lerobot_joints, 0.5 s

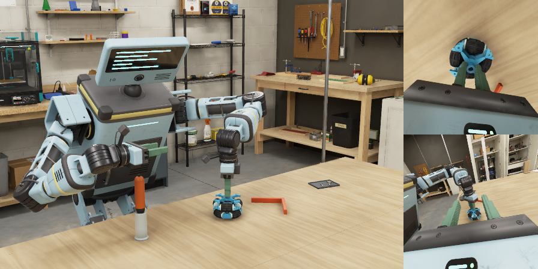R joints 76 41 -28 101 -49 62 -54, 519 -125 319, 0 100 0, 100 0 0, 50. L joints 131 42 -110 110 -87 75 -66, 480 190 89, -1 -1 -100, -73 68 0, 19. Torso joints 363. Base. Camera 1826 -922 707, -78 58 -22, 60 80 -1
{"right_j1.pos": 76.5, "right_j2.pos": 41.0, "right_j3.pos": -27.7, "right_j4.pos": 100.6, "right_j5.pos": -49.0, "right_j6.pos": 62.1, "right_j7.pos": -54.0, "right_grip.pos": 45, "left_j1.pos": 130.6, "left_j2.pos": 41.8, "left_j3.pos": -109.7, "left_j4.pos": 110.3, "left_j5.pos": -86.7, "left_j6.pos": 75.1, "left_j7.pos": -66.3, "left_grip.pos": 17, "t1.pos": 363.4, "forward.pos": 0.0, "left.pos": 0.0, "turn_left.pos": 0.0}

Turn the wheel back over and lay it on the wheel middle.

{"right_j1.pos": 76.5, "right_j2.pos": 41.0, "right_j3.pos": -27.7, "right_j4.pos": 100.6, "right_j5.pos": -49.0, "right_j6.pos": 62.1, "right_j7.pos": -54.0, "right_grip.pos": 45, "left_j1.pos": 129.7, "left_j2.pos": 41.7, "left_j3.pos": -110.1, "left_j4.pos": 110.1, "left_j5.pos": -87.7, "left_j6.pos": 74.4, "left_j7.pos": -66.1, "left_grip.pos": 0, "t1.pos": 363.4, "forward.pos": 0.0, "left.pos": 0.0, "turn_left.pos": 0.0}
